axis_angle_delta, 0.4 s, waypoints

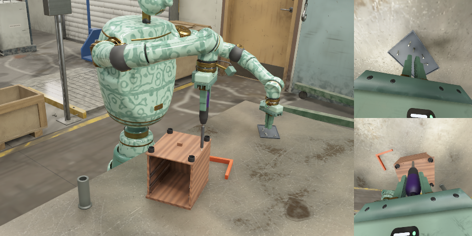R 592 -258 355, 1 0 -100, 34 -94 0, 31. L 539 389 44, -1 -1 -100, -96 29 0, 8. Base. Camera 1248 -1213 809, -58 71 -40, 77 64 3

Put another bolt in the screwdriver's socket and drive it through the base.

right position: 0.1 0.0 0.1; rotation: -0.52 0.85 0.10 0.7; gripper: 2.1
left position: 0.0 0.0 0.0; rotation: -0.81 -0.41 0.42 0.9; gripper: 0.9
base: 0.0 0.0 0.0
